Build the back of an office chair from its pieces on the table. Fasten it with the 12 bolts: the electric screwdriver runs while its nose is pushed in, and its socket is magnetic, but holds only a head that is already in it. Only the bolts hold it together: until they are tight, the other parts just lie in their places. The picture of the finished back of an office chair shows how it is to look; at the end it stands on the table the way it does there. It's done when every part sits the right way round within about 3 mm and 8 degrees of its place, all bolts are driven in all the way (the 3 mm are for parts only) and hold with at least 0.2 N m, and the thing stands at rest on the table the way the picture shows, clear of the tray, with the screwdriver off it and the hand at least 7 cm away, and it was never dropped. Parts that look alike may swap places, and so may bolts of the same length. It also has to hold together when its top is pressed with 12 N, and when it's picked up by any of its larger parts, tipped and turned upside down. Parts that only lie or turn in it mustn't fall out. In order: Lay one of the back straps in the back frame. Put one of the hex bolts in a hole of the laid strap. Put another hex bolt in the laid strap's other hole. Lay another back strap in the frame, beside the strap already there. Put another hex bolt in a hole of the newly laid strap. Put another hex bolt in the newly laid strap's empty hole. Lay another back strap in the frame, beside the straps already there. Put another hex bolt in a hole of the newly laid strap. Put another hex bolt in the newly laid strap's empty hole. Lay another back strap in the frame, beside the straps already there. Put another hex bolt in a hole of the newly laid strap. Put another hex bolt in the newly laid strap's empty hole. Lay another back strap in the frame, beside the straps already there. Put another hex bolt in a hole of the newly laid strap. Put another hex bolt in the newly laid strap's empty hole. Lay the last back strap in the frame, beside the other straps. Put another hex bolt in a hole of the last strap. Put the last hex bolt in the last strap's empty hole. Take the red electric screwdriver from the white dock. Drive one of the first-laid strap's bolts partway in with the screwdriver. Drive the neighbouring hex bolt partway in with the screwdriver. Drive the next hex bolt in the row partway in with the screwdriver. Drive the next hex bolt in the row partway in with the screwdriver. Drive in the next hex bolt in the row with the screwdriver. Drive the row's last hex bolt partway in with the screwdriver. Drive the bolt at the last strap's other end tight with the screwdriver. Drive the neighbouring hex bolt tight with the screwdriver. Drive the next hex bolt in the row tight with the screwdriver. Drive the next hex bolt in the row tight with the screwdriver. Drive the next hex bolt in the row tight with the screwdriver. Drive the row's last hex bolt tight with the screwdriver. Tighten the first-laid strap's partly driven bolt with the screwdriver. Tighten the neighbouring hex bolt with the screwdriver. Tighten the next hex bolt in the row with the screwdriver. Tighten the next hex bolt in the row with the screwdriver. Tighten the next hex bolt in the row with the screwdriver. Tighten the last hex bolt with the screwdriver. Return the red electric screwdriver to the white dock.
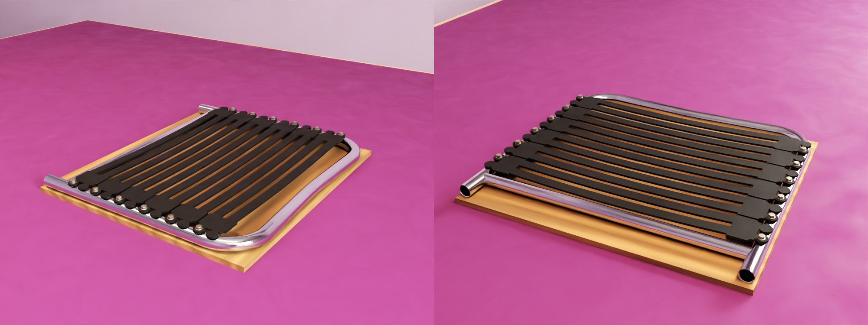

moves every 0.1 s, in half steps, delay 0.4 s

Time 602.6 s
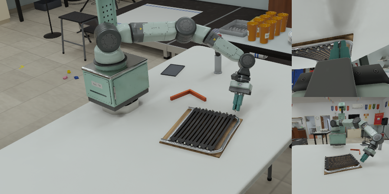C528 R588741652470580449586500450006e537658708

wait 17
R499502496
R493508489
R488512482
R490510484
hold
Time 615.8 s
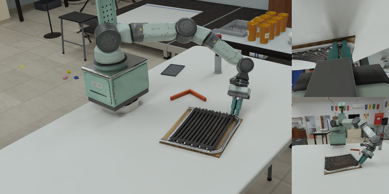C528 R586744649470580449586500450011e537657705

hold
hold
hold
hold
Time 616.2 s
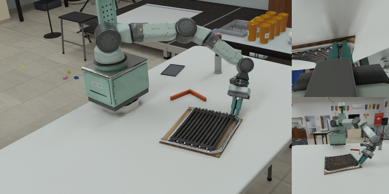C528 R586744649470580449586500450011e537657705

hold
hold
hold
hold
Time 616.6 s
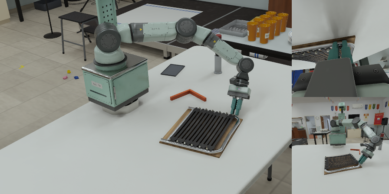C528 R586744649470580449586500450011e537657705

hold
hold
hold
hold
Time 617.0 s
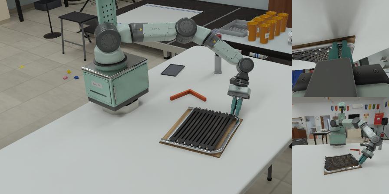C528 R585744649470580449586500450011e537657705

hold
hold
hold
hold
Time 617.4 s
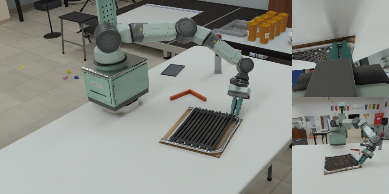C528 R585744649470580449586500450011e537657705

hold
hold
hold
hold
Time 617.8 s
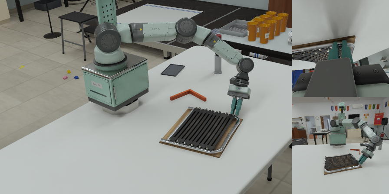C528 R586744649470580449586500450011e537657705

hold
hold
hold
hold
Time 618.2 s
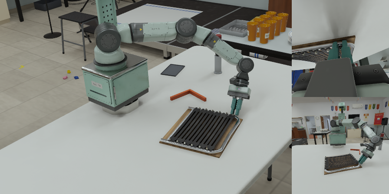C528 R586744649470580449586500450011e537657705

R500494500
R500484502
R501472508
R503462519502498498500
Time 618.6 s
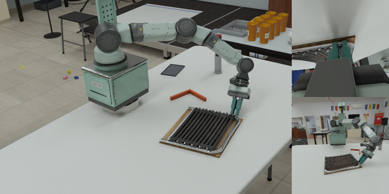C528 R586744649470580449586500450011e537657705

R505452535507498497500
R507448551508498497540
R508450570510496497540
R508456584511494495540
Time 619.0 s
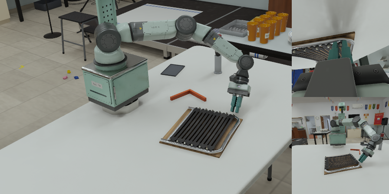C528 R586740650470581449587500450011e537655707

R509462592513494494540
R509466594515494494540
R510466596515494494527
R510464596513496496500
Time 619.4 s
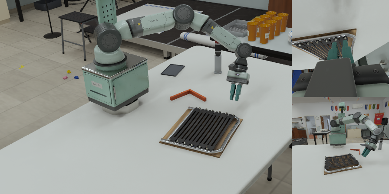C528 R587730662474584453588501452021e535643713

R508462598513496496500
R506460598515494494500
R505458594515494494500e475462531
R505454596515494494500
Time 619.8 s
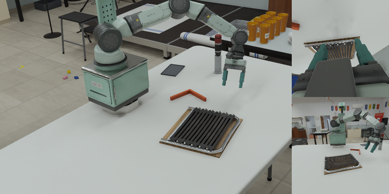C528 R589723682480590461590501456069e531632721

R502454597513494494500
R499456595513494496500
R499456595513494496500
R499456595515494494500
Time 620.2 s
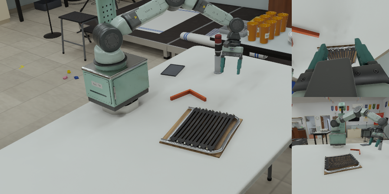C528 R590714702485594470592502460069e527624727

R497458594515496494500
R494460596513496496500
R495458594513494496500e476484525
R495456592515494494500
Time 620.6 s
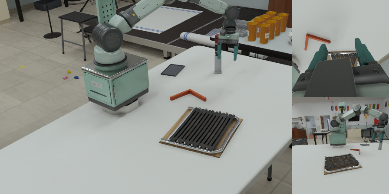C528 R590704723490597478594502465069e521617733

R497456592515494494500
R497458591513494494500
R496462582511496495500
R494466568511496495500
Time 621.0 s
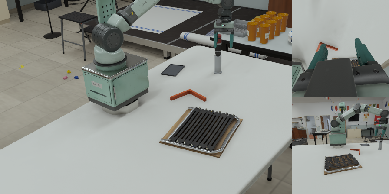C528 R589695743494599488595501469069e516613737

R493476548
R495484532504498499500
R498494516
R497500506502500500500
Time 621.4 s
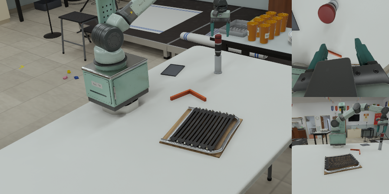C528 R588687761499600496596500472069e513610741

hold
R500500500
hold
hold
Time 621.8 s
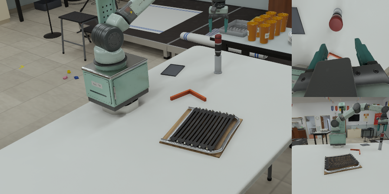C528 R587684767500600499596500473069e511610742

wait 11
R500502500500500500490
R501506504
R503512510
R504522517
R505530523
R504540529
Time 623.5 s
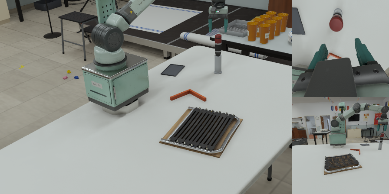C528 R587684767500600500596500473069e511609742

R506546531
R504550527
R503550521
R502550514
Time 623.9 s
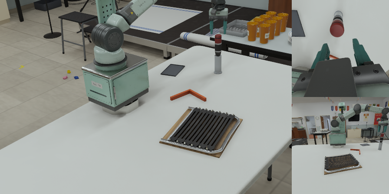C528 R588690771500600499596500473059e513615744

R503550508e504530513
R501546504
R500538500
R500530498
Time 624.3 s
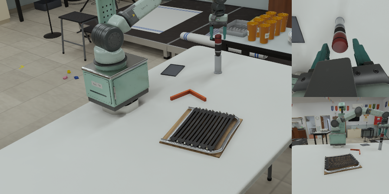C528 R589699776500600499596500473059e515621746

R500520498
R500514500
R500508500
R500504500
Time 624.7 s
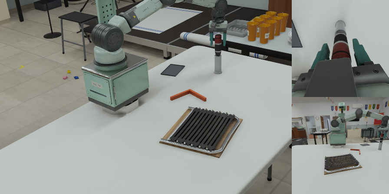C528 R589708777500600500596500473059e516627748

hold
hold
hold
hold
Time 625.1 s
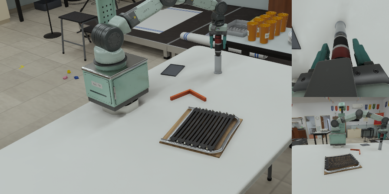C528 R589711777500600500596500473059e517628748

R500500500500500500460
R500500500500500500460
R500500500500500500460
R500500500500500500460
R500500500500500500462
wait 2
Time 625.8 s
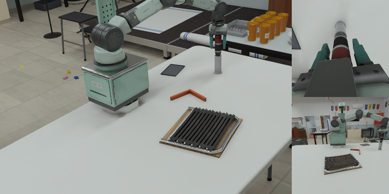C528 R589712777500600500596500473052e517628748

hold
hold
hold
hold
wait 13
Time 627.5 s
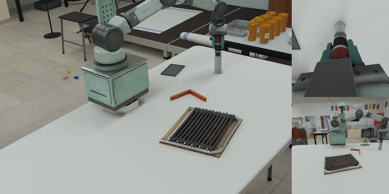C528 R589712777500600499596500473037e517628748

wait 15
R500498500
R500490500
R500478500
R500458502
R500442502
R500430502
R500422500
R500420498
R501420496500502500500
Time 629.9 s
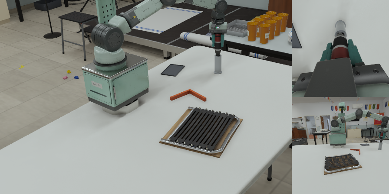C528 R589708777500600500596500473037e516627748

R500432486500510500500
R502446472500518500500
R502466456500530500500e489468490
R504482442500542500500
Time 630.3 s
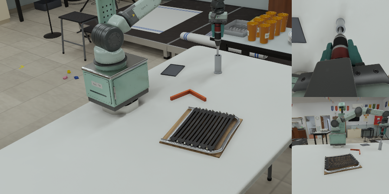C528 R589693777500600500596500473037e515620746

R502496432500550500500
R499502423500554500500
R495508423500556500500
R495508424500556500500
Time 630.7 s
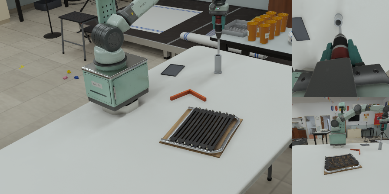C528 R589681770500600500590500457037e512612743

R493506422498556500500
R491504424498558500500
R488504426500556500500e491482493
R486506425500556500500
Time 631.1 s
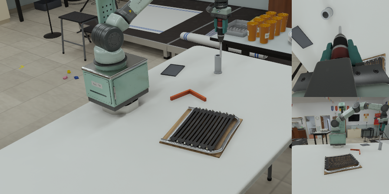C528 R589682756500600500570500429037e511606740

R484506427500558500500
R482508429500558500500
R480508428500556500500
R476506428500556502500
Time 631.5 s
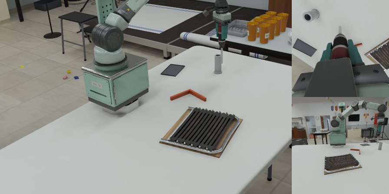C528 R587684738500600500531500405037e508601737

R476506430500558502500
R475508436500556500500e496494497
R473506436498556500500
R473504437498556500500
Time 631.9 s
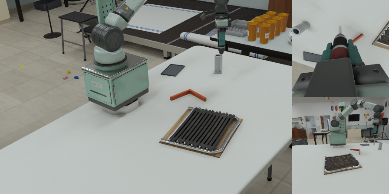C528 R583686723500600500489500401037e507598734

R472504439500556500500
R470506439500558500500
R468506441500556500500
R466506441500556500500e500500498
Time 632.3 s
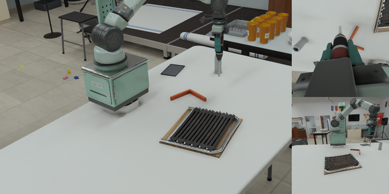C528 R578688711500600500454500411037e507596733

R465506445500556500500
R465510451500556502500
R463508450500558502500
R463508450498558500500
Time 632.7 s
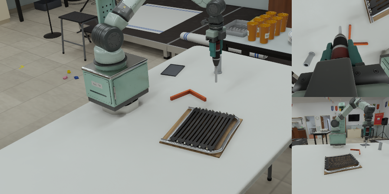C528 R572689698500600500422500438037e506595731

R463506450498556500500
R460504452500554500500e507504497
R460506454500556500500
R458508456500556500500
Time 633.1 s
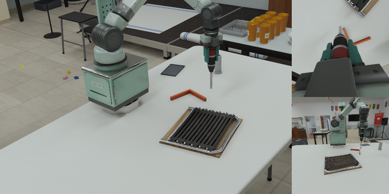C528 R563692685500600500402500481037e507595730

R461506462500550500500
R466504469500542500500
R475502480500530502500
R484502486500522502500
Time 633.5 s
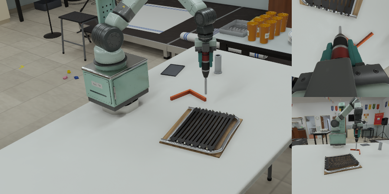C528 R556693676500600500401500516037e508596730

R493500493
hold
hold
hold
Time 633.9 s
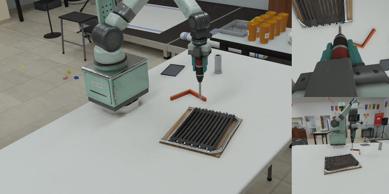C528 R548695670499600500412499548037e509596728

hold
hold
hold
hold
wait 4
